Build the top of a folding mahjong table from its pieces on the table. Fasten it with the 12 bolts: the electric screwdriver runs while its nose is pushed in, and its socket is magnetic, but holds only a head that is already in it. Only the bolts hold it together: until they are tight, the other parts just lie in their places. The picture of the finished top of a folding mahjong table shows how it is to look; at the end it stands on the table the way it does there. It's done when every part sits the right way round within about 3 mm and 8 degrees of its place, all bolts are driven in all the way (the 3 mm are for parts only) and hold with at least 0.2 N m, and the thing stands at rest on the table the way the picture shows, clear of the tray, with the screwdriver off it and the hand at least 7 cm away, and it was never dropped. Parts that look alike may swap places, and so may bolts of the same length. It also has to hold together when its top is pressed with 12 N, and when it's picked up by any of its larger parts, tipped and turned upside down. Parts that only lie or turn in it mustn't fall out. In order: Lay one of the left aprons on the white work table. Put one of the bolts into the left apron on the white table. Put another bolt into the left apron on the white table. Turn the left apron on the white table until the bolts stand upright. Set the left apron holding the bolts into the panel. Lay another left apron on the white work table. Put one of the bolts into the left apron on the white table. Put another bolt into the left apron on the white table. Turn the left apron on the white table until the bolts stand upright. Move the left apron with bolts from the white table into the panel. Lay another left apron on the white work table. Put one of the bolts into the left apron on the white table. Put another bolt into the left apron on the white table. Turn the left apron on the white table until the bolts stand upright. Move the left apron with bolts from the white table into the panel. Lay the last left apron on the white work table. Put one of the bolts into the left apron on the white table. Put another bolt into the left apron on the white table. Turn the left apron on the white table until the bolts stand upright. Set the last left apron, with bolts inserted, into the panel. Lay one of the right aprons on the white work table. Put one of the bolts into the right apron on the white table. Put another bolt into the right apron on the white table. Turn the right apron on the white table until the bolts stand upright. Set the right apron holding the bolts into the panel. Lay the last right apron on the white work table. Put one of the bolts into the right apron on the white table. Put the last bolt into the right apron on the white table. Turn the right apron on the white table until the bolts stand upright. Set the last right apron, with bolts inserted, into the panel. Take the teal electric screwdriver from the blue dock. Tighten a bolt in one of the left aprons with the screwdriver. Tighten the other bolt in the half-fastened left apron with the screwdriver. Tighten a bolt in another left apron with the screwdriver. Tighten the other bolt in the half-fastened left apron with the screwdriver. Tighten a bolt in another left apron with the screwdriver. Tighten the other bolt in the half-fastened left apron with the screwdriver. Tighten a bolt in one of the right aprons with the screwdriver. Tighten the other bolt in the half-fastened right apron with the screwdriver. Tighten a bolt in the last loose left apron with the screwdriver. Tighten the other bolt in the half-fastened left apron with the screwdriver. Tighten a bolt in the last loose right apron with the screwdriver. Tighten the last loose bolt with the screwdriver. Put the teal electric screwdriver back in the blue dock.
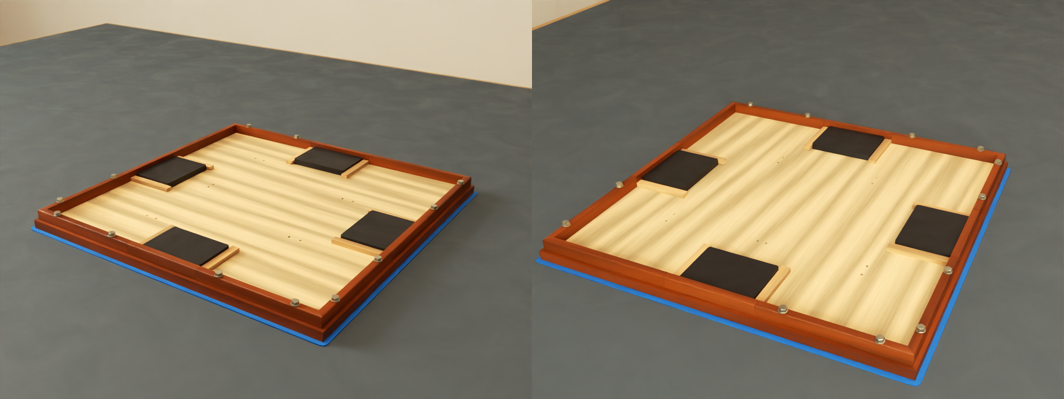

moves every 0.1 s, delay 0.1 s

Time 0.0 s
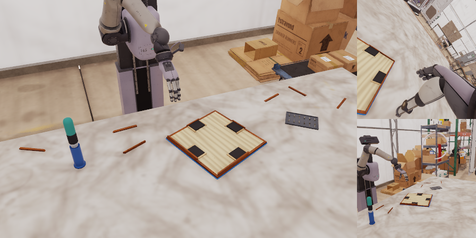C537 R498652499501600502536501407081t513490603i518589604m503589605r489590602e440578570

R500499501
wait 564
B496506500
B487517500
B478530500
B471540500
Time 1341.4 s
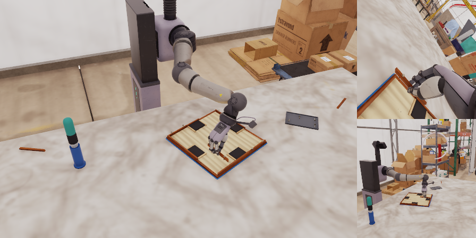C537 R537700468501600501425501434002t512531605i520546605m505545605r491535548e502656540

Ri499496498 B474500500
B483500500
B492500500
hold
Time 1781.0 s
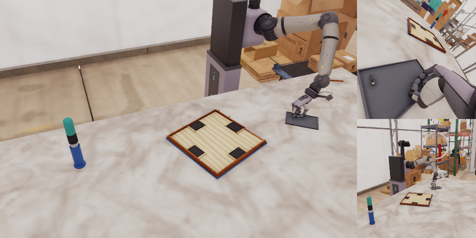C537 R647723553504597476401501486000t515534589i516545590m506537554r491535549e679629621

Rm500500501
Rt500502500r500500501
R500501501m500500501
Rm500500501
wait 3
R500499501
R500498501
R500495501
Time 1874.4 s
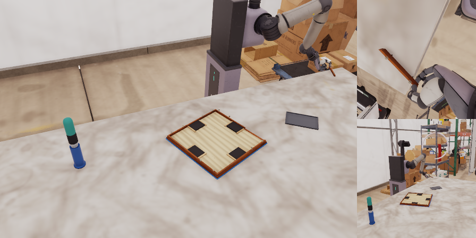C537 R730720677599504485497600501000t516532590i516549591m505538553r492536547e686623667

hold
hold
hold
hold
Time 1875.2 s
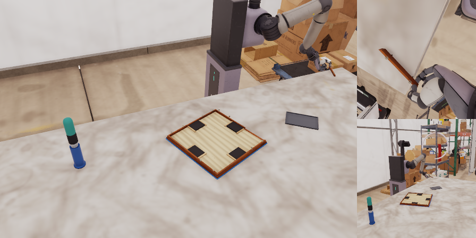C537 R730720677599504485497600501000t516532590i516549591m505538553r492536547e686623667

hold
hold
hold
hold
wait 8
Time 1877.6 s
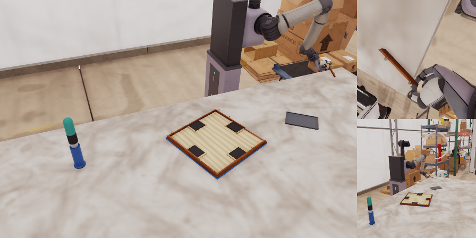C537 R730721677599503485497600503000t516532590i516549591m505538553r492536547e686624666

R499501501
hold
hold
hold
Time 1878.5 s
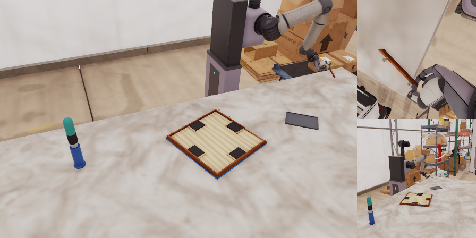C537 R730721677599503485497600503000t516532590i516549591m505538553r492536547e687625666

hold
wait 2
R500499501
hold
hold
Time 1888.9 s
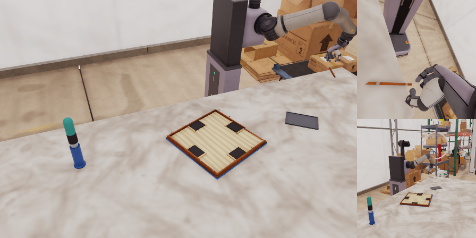C537 R728710673520595475441532574010t514523590i514556591m505536562r492534555e682622634

R499498490505539502500
R499498490505539501500
R500497489505539501500
R499497489506539501500
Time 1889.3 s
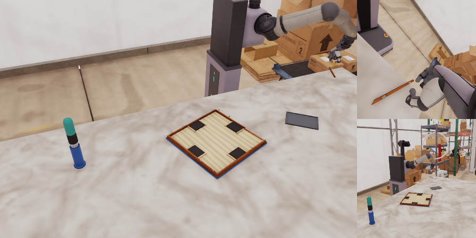C537 R728710669507597475475526593010t514523590i514556591m505536562r492534555e679620630

R499498489506539500500
R499498490506539499500
R499498489505539498500
R499498489505539497500
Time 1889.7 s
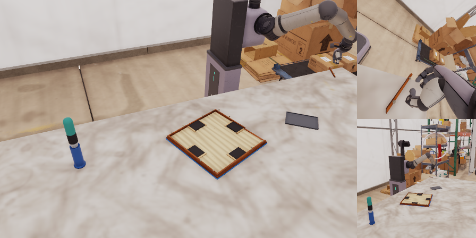C537 R728709665495598481521520596010t514523590i514556591m505536562r492534555e674617625

R498498489505539497500
R498498489505539497500
R498498489504539496500
R499498489503539496500
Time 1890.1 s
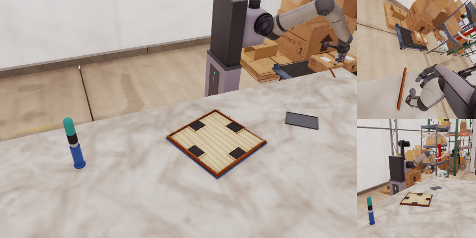C537 R728709661490599492568512572010t514523590i514556591m505536562r492534555e668609626

R498498490502540495500
R497498490502539495500
R497498490501538494500
R498498490501535495500
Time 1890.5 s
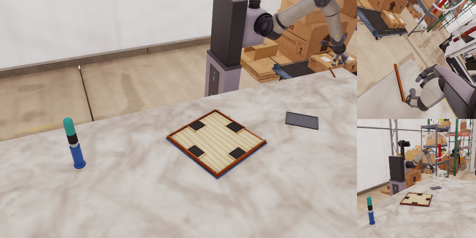C537 R727708657494600499594506533010t514523590i514556591m505536562r492534555e667602635

R498499492501530496500
R498499494501523497500
R498499496500515498500
R499499498500509499500
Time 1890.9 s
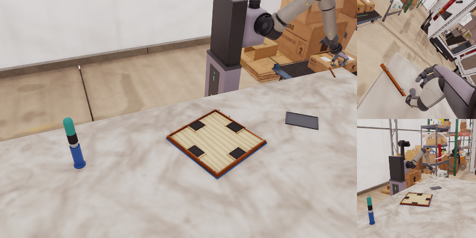C537 R727708654498600501600502502010t514523590i514556591m505536562r492534555e667600643

hold
hold
hold
hold
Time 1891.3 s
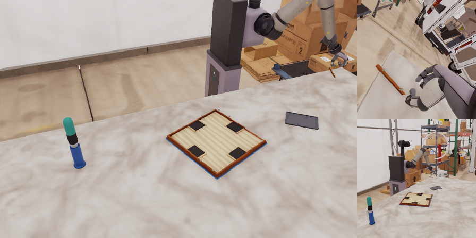C537 R727708654499600501600501494010t514523590i514556591m505536562r492534555e667599646

hold
Ri500501501
Rt501496505i499506507m500501506
Rt500485513i499516513m499506523
Rt499474513i502527511m499527538
Rt500473507i505523505m500545534
Rt498481501m501542519
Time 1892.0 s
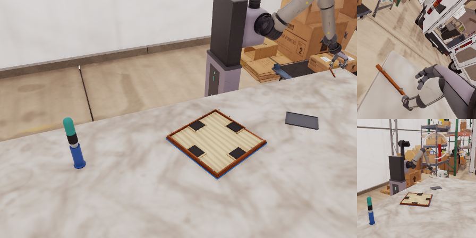C537 R727708654499600501600501494060t514499605i516583605m504560601r492534555e667599647

Ri504506499m501529504
Rt499496499m501514500
hold
R499500501t500509501i501491501m500493500
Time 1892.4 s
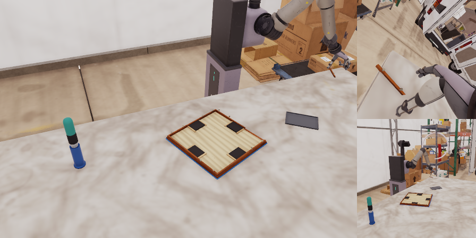C537 R727708654499600501600501494081t513490603i519589604m505589605r492534555e667599646

R499501500t500511501i500485501m500488500
R499503500t500514501i500486501m500489500
R499505500t500511500i500489500m500488500
R499506501t500511500i500489500m500488500
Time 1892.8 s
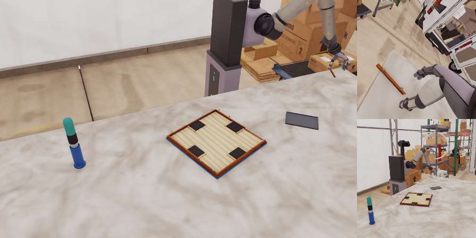C537 R726709653499600501600501494060t513503605i520574606m505577605r492534555e668600646

R499507501t500512500i500490500m500488500
R499507501t500511500i500488500m500488500
R499506501t500510500i500487500m500488500
R500505501t500510500i500494500m500488500
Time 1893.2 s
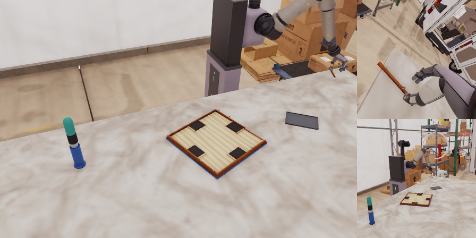C537 R726712653499600501600501494032t513516605i520560606m505562606r492534555e669601645

Rt500510500i500494500m500494500
Rt500505500m500496500
Ri500498500
Rt500501500i500499500
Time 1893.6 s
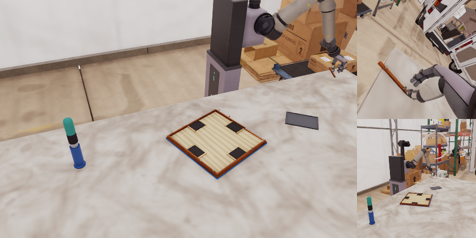C537 R726713654499600501600501494014t513526605i520552606m505552606r492534555e670602645

Rt500502500
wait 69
R499499503
R499500506
R499501512500501500500
R500502516
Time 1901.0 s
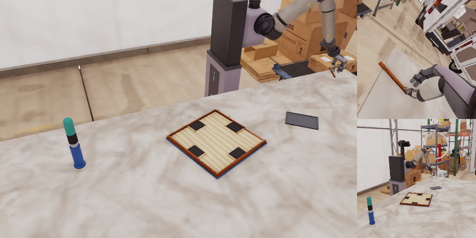C537 R726713655499600501600501494012t513527605i520552606m505552606r492534555e671602647

R500502519500502500500
R500503520500502499500e505503517
R499507517
R500510514
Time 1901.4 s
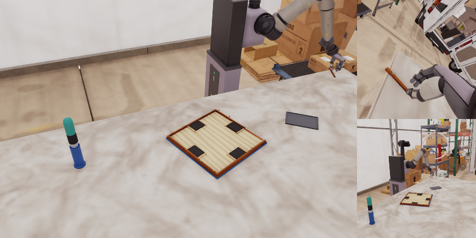C537 R726714661499600501600501491012t513527605i520552606m505552606r492534555e672603653

R500511508
R500510504
R499509502
R499507501
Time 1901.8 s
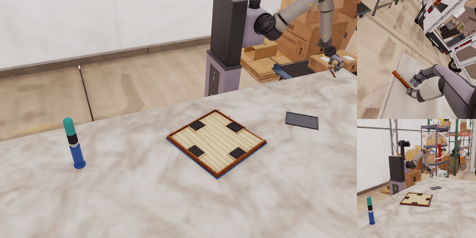C537 R726718663499600501600501491012t513527605i520552606m505552606r492534555e675606654

R499505501
R500503500
hold
R500500500
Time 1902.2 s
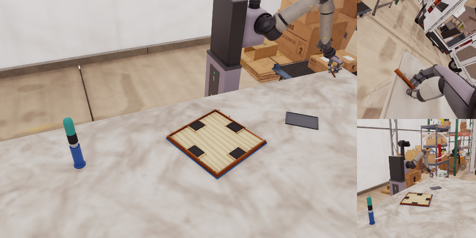C537 R726720663499600501600501491012t513527605i520552606m505552606r492534555e676608653

R499500501
hold
Ri500500499
Rm500500499
Rt500506500i500494500m500494500
R499499501i500496500m500495500
Rt500506500i500495500m500495500
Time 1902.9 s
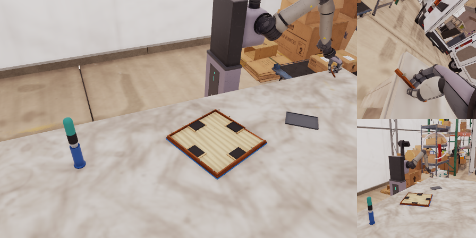C537 R726720663499600501600501491005t513530605i520548606m505548606r492534555e676608653

R500499500t500507500i500494500m500494500
Rt500504498i500499499m500498499
Rt501509497i499497498m500497498r500500499
R500499501t501510496r500500497
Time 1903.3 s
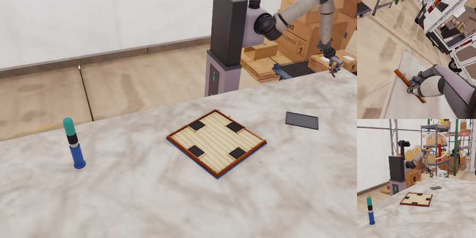C537 R726720663499600501600501491003t513531606i520547606m506547606r492534555e676607653

R500496501t501510497i499495499m499495498
R499493501
R499491501i499494498r500500498
R499491500r500500498
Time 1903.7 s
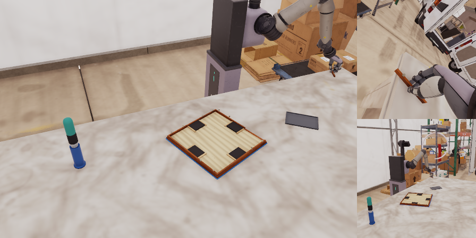C537 R726718663499600501600501491002t513532605i520547606m505546606r492534552e675606653

R500493500r500500498
R500495500r500500498
Ri499496499r500501498
R499498501
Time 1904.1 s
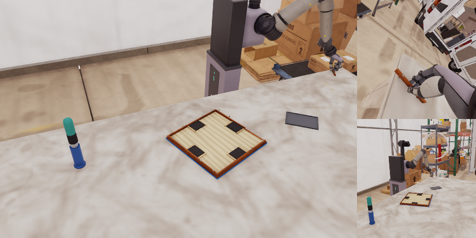C537 R727717663499600501600501491002t513532605i520547606m505546606r492534550e674605654

hold
Ri499495498r500501499
hold
hold
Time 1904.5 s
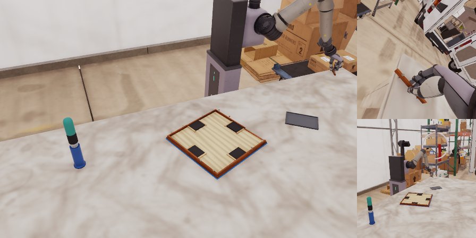C537 R727716663499600501600501491002t513532605i520547606m505546606r492535548e674605654

hold
hold
hold
hold
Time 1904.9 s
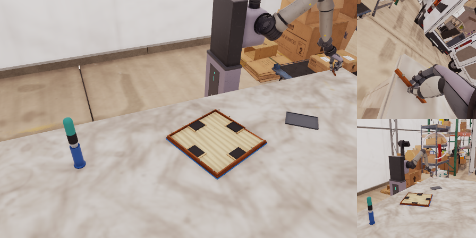C537 R727716663499600501600501491002t513532605i520547606m505546606r492535548e674605654

hold
hold
Re500499509
Re500499521
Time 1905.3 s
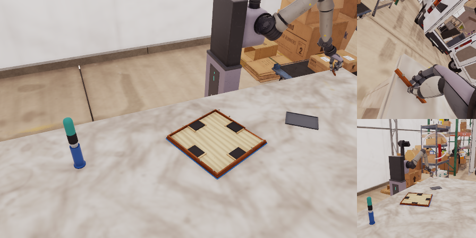C537 R727716663499600501600501491002t513532605i520547606m505546606r492535548e674605654

Re499499530
Re498500534
Re498502534
Re498504533
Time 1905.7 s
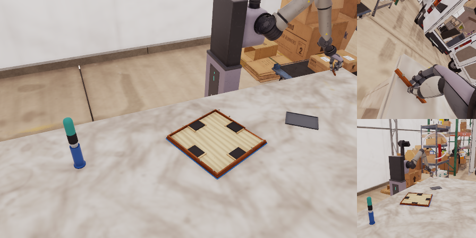C537 R727716663500600501600501491002t513532605i520547606m505546606r492535548e674604662

Re497505533
Re497507533
Re496509534
Re496511535
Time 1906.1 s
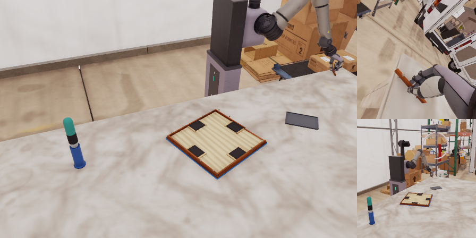C537 R727716663500600501600500491002t513532605i520546606m505546606r492535548e672607677

Re495514537
R499495501e493509528
R499489501m500496498
R499476500
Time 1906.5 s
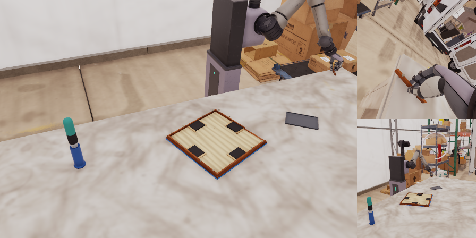C537 R727716663500600501600500491002t513532605i520546606m505546606r492535548e671610685

R499462499
R498458491500498500500
R496463479500496500500e482469460
R494476464500493500500
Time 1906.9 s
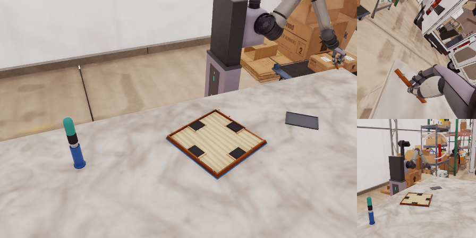C537 R727704662500600501600500492002t513532605i520546606m505546606r492535548e664601681

R493486452500491500500
R491494445500489501500
R488498442500488501500e494495430
R483500442499488500500e494499444
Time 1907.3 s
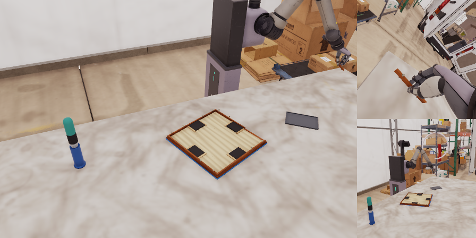C537 R724699643499600502600501505002t513532605i520546606m505546606r492535548e662594655

R477500445499488500500e499503470
R472500450499488500500e505505490
R469499454500489500500e509507496
R469499458500490500500
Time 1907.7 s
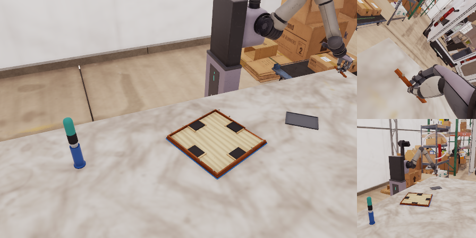C537 R716699624500600501598500519002t513532605i520546605m505546606r492535548e662596647

R471499461500491500500e504506485
R475500465500492501500e507509487
R479500468500492501500
R481499469499492501500
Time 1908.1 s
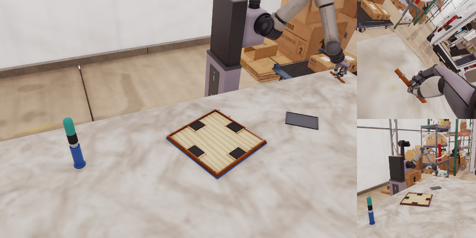C537 R708699612500600501596500528002t513532605i520546605m505546606r492535548e663597643

R482499466499492500500
R481499461500492500500
R481499456500491500500
R479499452500490500500
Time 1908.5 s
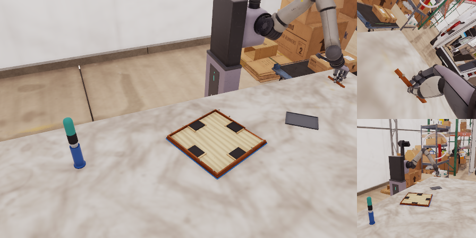C537 R702699598500600501592500539002t513532605i520546605m505546606r492535548e665602634

R477500448499489500500
R476500446500488500500
R475500445500488500500i499495498
R476500446500488500500
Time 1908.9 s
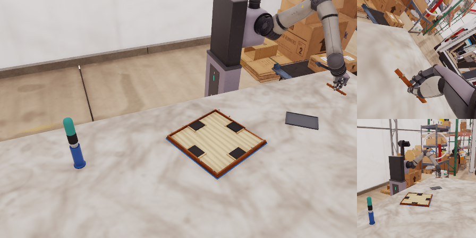C537 R694699579500600501586499552002t513532605i520546605m505546606r492535548e664609620

R476500448499488500500e497535464
R479500453499489500500
R482500460499491500500
R487500470500494500500
